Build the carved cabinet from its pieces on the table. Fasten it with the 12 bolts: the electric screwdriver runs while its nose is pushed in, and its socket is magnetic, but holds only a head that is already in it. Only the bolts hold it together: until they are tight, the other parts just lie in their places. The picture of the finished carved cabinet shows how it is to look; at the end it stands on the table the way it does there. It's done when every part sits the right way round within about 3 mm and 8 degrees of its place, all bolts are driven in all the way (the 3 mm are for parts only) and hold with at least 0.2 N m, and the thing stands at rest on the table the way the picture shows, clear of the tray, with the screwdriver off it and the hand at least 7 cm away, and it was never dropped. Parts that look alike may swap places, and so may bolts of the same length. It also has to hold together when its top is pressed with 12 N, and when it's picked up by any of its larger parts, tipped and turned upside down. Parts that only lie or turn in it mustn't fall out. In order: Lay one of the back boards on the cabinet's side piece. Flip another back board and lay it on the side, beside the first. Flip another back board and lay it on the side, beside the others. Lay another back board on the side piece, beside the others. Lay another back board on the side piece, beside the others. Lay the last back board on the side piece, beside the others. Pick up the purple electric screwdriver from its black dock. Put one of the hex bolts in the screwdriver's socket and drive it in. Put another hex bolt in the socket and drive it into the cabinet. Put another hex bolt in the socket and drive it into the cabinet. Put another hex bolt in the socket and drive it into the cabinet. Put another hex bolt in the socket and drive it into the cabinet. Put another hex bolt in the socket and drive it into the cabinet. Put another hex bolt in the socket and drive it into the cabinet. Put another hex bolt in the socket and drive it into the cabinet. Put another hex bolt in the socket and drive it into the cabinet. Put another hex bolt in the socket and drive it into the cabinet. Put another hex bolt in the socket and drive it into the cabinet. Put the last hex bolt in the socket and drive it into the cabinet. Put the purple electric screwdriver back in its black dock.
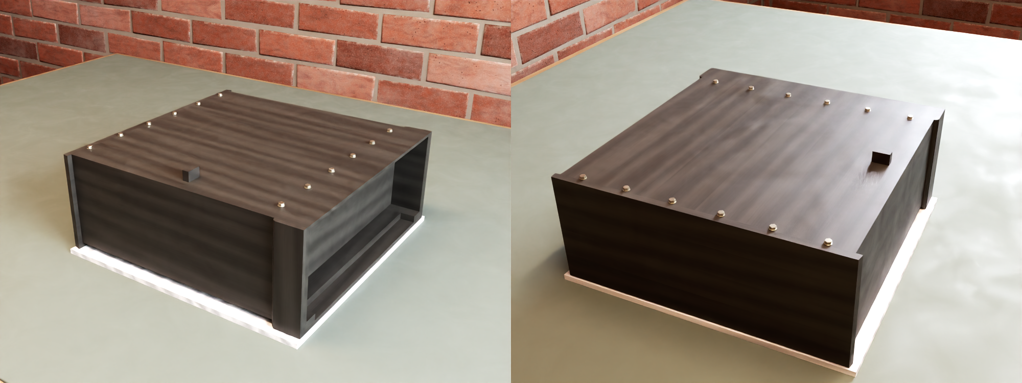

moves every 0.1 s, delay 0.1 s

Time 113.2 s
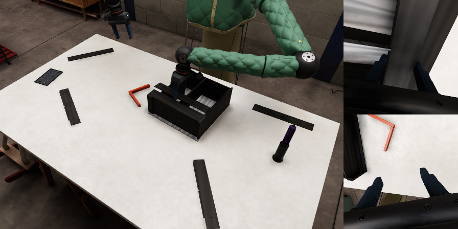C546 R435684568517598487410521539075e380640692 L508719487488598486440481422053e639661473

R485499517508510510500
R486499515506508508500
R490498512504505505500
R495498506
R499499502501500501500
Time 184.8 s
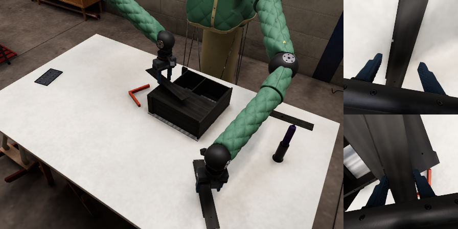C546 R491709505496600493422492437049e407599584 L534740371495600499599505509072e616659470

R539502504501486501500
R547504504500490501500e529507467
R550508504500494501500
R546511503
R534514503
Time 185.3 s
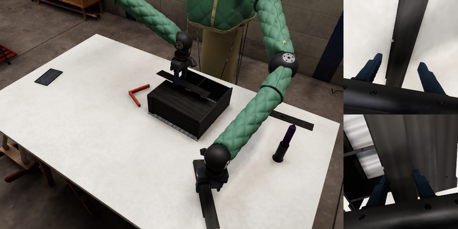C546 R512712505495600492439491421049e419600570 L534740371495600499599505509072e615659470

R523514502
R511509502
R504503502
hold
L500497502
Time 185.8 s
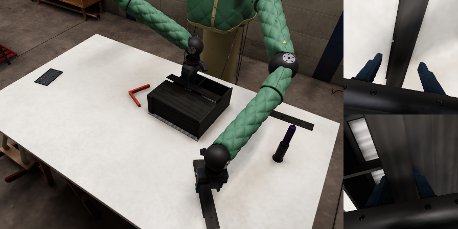C546 R523718506495600492439491421049e426605563 L534740371495600499599505509072e615659470

hold
hold
hold
hold
hold
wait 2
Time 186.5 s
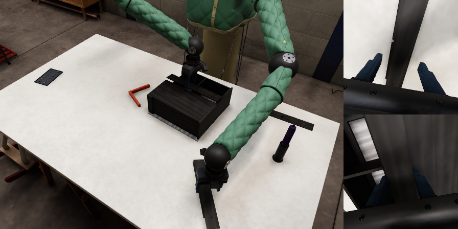C546 R523718506495600492439491421049e426605563 L534740371495600499599505509072e615659470

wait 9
R498499504
R497500506500500501500
R497500506501500502500
R499500505503500503500
R501499503503500503500
R501499502e509501494
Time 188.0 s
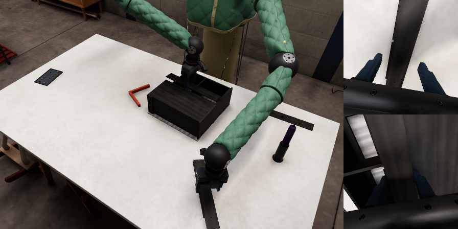C546 R522718507493600494439491421049e427605563 L534740371495600499599505510072e615659470

R500500501500500501500
R500500502
R501499501500500501500
hold
R502499500
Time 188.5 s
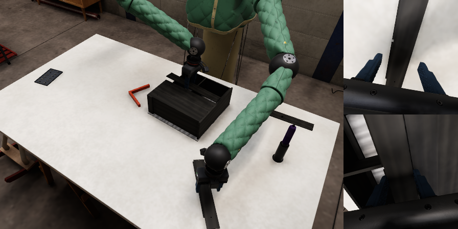C546 R523718507491599495439491421049e429603562 L534739371495600499599505510072e616660470

hold
hold
R500499501
hold
hold
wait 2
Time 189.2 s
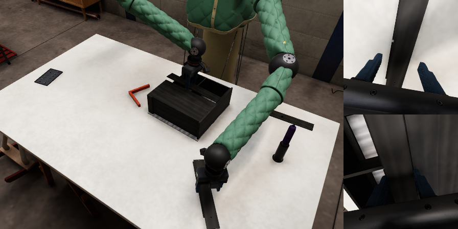C546 R523719507491599495440491421049e430604561 L534740371495600499599505509072e616660470

R500499500
hold
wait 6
R501500501499500499500
R500501501
R500502501499500498500
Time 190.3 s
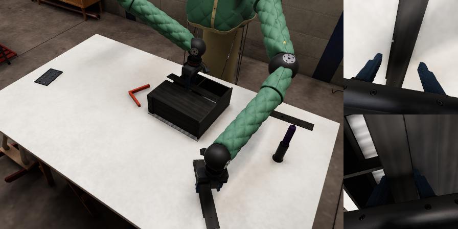C546 R523719507491599495440491421049e429604561 L534740371495600499599505509072e616660470

R500502501499500498500
R501502501
R500501501499500499500
hold
hold
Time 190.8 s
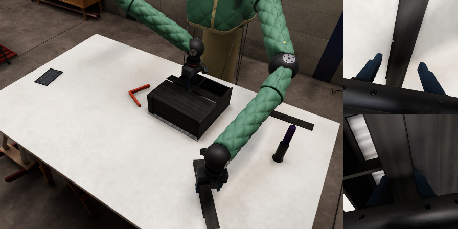C546 R523720507494600494440491421049e428606562 L534740371495600499599505509072e616660470

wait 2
R501499501499500500507
R500498502
R499497502
hold
R499497502500500500514
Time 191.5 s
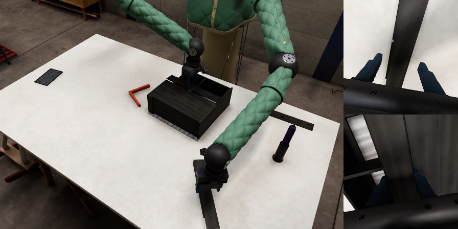C546 R523720507494600493440491421049e428605562 L534740371495600499599505509072e616660470

R500498502500500500504
R500498501500500500497
hold
hold
R500499502500500500497
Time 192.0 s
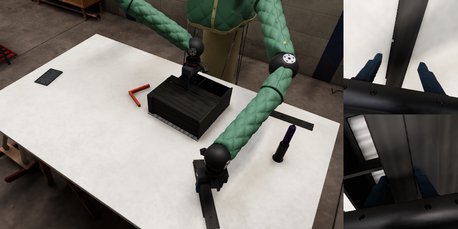C546 R523720507494600493440491421060e427605562 L534740371495600499599505510072e616660470

hold
hold
R499498501500500500497
hold
hold
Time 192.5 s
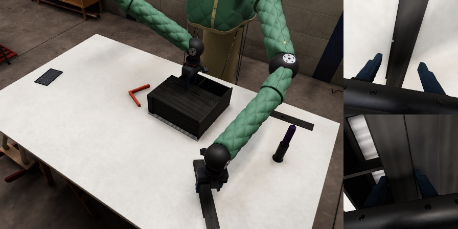C546 R523720507494600493440491421054e427605562 L534740371495600499599505509072e616660470

R500499502
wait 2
R500499501499500500503
hold
R499499501500500500496
R499499500
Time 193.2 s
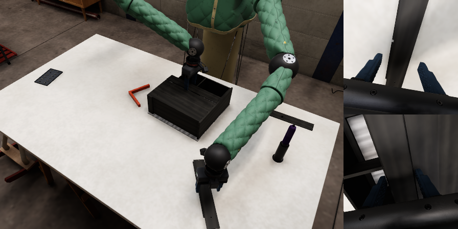C546 R523720507494600493440491421057e427605563 L534740371495600499599505510072e616660470

R498498499
R498498499
R498499500
hold
hold
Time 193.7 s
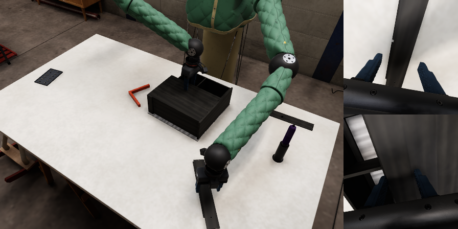C546 R522720506494600493440491421053e427606563 L534740371495600499599505510072e616660470

R500499501
R501499503501500499500
R502499504
R502499504501500499506
R502496503500500500500
R501492502499500501500
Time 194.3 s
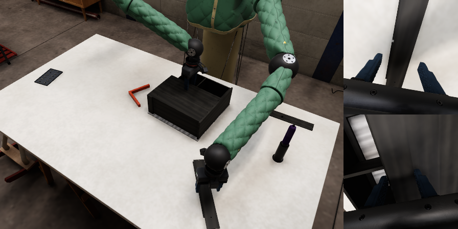C546 R523720507495600495439493421056e427606563 L534740371495600499599505509072e616660470

R500492501498500501500
R500495501
hold
hold
hold
R500498502
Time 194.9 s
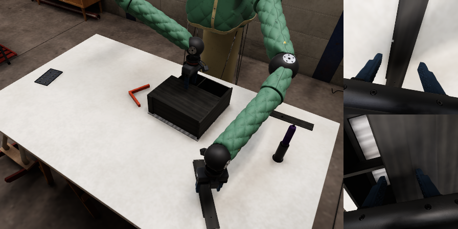C546 R523718507494600493439491421059e427605563 L534740371495600499599505509072e616660470

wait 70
R499497502
R496489503
R491479506500500500504
R484471511e486485515
R478469518501500499503
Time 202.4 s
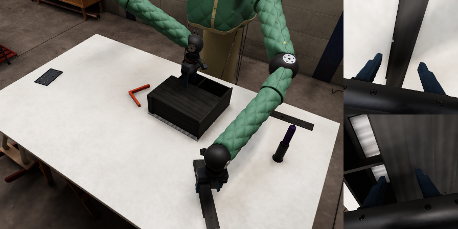C546 R521714508494600493440491421059e425602565 L534740371495600499599505509072e616660470

R469470523
R462474527
R458480529501501499500e467490540
R458485530501501499505
R457487530501500499500
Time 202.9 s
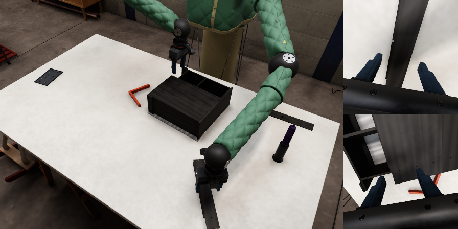C546 R505701519496600494439493421062e410593583 L534739372495600499599505509072e616659470

R460488529502500500507
R457488530502500500500e472498546
R456488531501500499503
R456488532501500499500e474499554
R457487531
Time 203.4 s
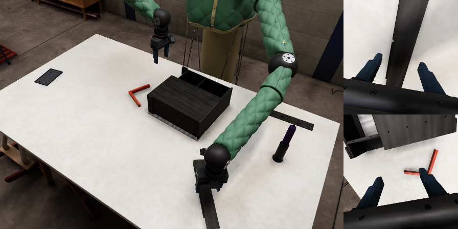C546 R484695534497600496439495421072e394590609 L534740371495600499599505509072e615659470

R457487530501500500500
R457489531501500499504e481505555
R456492533
R456492534501500499500
R456491534502500499500e488509558
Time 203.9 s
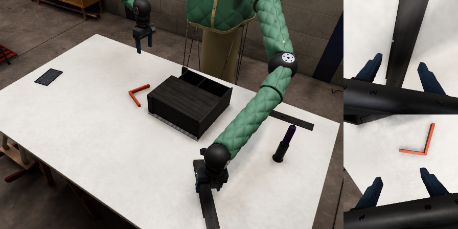C546 R464690548499600497439497421076e384590640 L534739371495600499599505510072e615659470

R458490531
R457490532501500500500
R458493533501500500500e497515555
R460494530501500500500e498518550
R465494525501500500500e499525541
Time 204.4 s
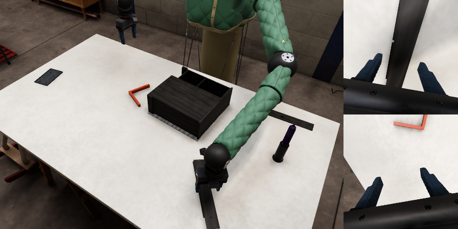C546 R440686566500600498439499421076e379596673 L534739372495600499599505509072e615659470

R474495519
R481496514
R492495506
hold
R502498500
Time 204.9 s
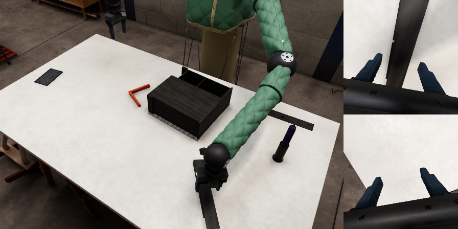C546 R427684575501600499439500421076e380604691 L534739372495600499599505510072e615660470

hold
hold
hold
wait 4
L501499501500500500494
L501505501
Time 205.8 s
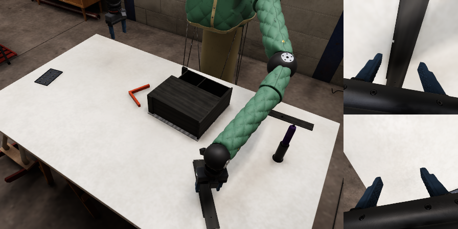C546 R427684575500600499439500421076e380604691 L534739372495600499599505509072e615660470

L501513502500500500488
L502518502
L502518501500499501495
L502515501
L500512501
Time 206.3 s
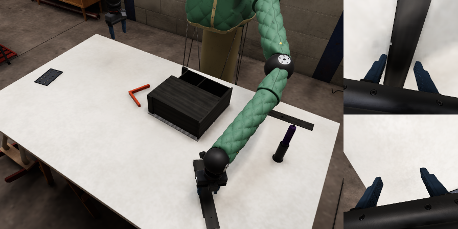C546 R427684575500600499439500421076e380604691 L534746372495600499599505510055e613663471

L500507502499500500500
hold
L502500501
L501501501
L501501501
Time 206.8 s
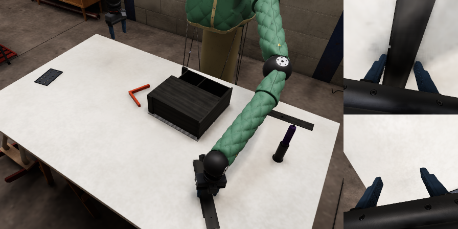C546 R427684575500600499439500421076e380604691 L534750372494600498599506510055e612665472

hold
hold
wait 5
L501499501500500500484
hold
hold
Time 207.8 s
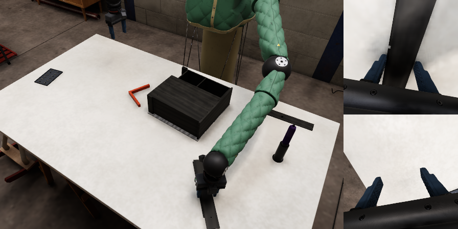C546 R427684575500600499439500421076e380604691 L534751372494600498599506510055e611665472

hold
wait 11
L501498501
L502491503
L502481506
L501467512e510487496
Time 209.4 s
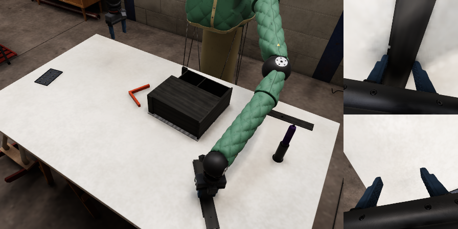C546 R427684575500600499439500421076e380604691 L534750372495600499599505510049e612665472

L499459520500502500500
L500457526500507500500
L500463529500513500500
L499470531500518500500
L499474531499520500500
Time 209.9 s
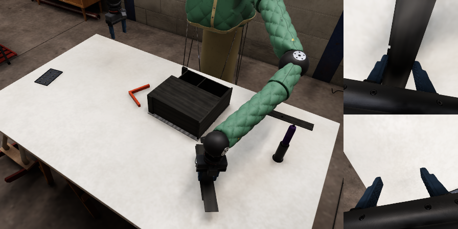C546 R427684575500600499439500421076e380604691 L534732382495600498600505501049e628657471

L499476532499520500500e516491500
L500476533499520500500
L499477534499521500500
L499479535499521500500
L498480534499520499500
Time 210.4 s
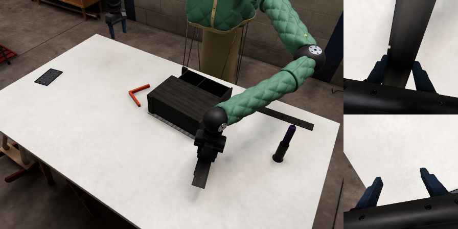C546 R427684575500600499439500421076e380605691 L533720398494600497594504466049e641652471

L498479534499520499500
L497480535499521499500
L498483535499521500500e507493501
L499486535499520500500
L500487536499520499500
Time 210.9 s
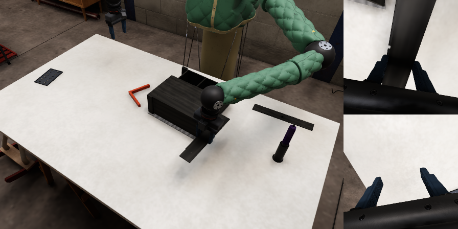C546 R427684575500600499439500421076e380604690 L532711416494600496576502435049e650648473

L501490538499520499500
L500490537499520499500
L500491537499520499500
L500490537499520499500
L500491538499520500500e503496500
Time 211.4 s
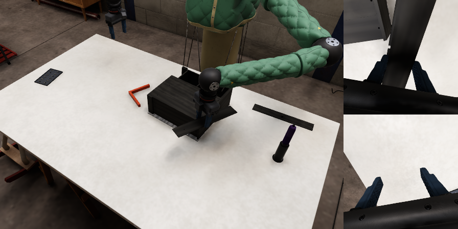C546 R427684575500600499439500421076e380604690 L532706434494600495548499412049e656646474

L500492539499520499500
L500492539499520499500
L499492538499520499500
L499493538499520499500
L499494539499519499500
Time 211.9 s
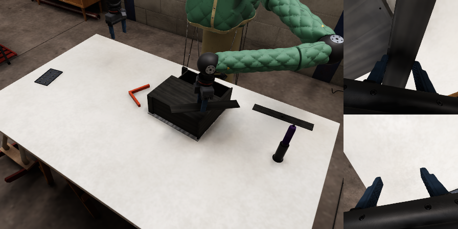C546 R427684575500600499439500421076e380605690 L532703454494600495514496401049e660644475

L500495540499520499500
L500496539499520499500e496498499
L500497539499520499500
L499499538498520499500
L499503537498519499500
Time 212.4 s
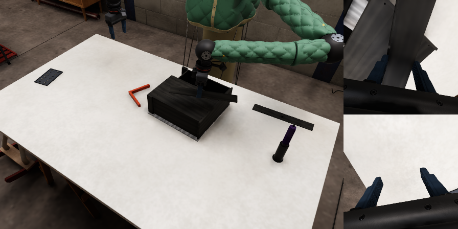C546 R427684575500600499439500421076e380603690 L531701473494600494479493403049e661643475

L498502537499519499500
L499502541499520499500
L500503543499519499500
L502507547499515499500e487506496
L503511549500509499500
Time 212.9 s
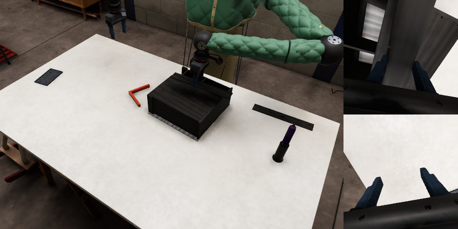C546 R427684575500600499439500421076e380604690 L530703493494600493447491416049e658645475

L502518546500505500500
L500524540500502500500
L499526528
L500523519
L501515509
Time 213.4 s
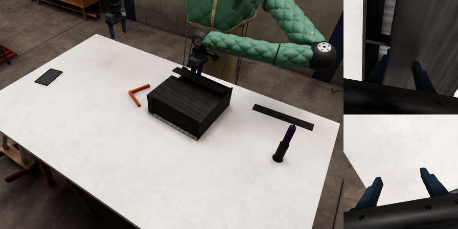C546 R427684575500600499439500421076e380604690 L530713514494600493439491421049e651652474

hold
hold
hold
hold
hold
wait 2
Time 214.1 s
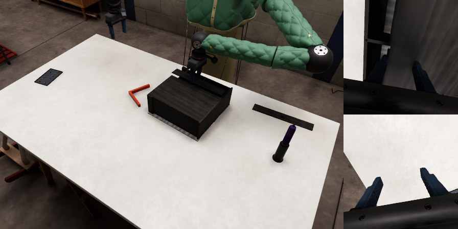C546 R427684575500600499439500421076e380604690 L530717516494600494439491421049e650655474

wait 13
L501500501
L501501502
L500501503501501501500
L500500503501501502500
L501500501502501503500
L501500501502500503500
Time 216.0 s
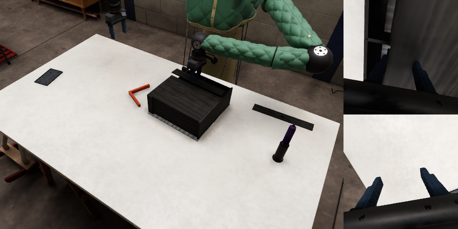C546 R427684575500600499439500421076e380604690 L530717517493600494439491421049e650655474

L501500500502500503500
L501500500
L502500499
hold
L502500500
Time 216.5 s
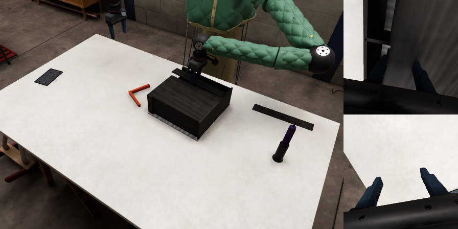C546 R427684575500600499439500421076e380604690 L530718517489599497439491421049e653656475

L503500499
L503499499
hold
hold
hold
hold
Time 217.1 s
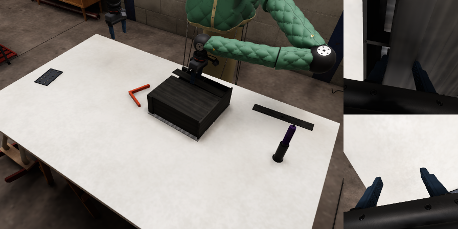C546 R427684575500600499439500421076e380604690 L530718517489599497439491421049e654656476

hold
L502499500
hold
L502500500
hold
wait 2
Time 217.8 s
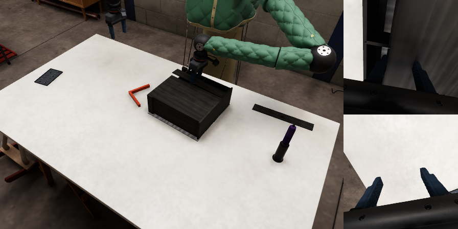C546 R427684575500600499439500421076e380604690 L531718516489599497439491421049e654656476

hold
hold
L502499500
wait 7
L502500500
L502502501499500499500
L502503500
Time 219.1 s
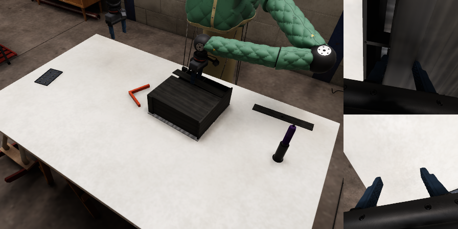C546 R427684575500600499439500421076e380604690 L531719516489599497439491421049e654656476

L502503500499500498500
L502502500499500498500e492498498
L502501500
L501500500499500500500
L502500500
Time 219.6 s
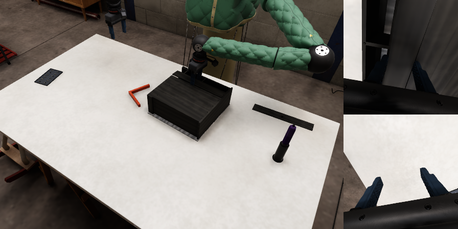C546 R427684575500600499439500421076e380604690 L531720517492600495439491422049e652655475

hold
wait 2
L502499500499500500507
L501498501
L501497501
hold
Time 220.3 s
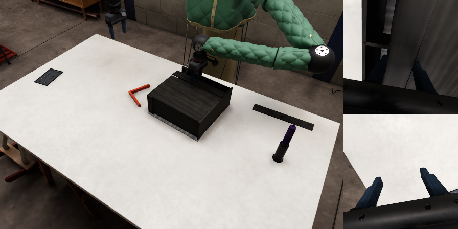C546 R427684575500600499439500421076e380604690 L531720517492599495439491422049e652656475

L501498501500500499514
L501499501500500499504
L501499500500500500497
L502499500
hold
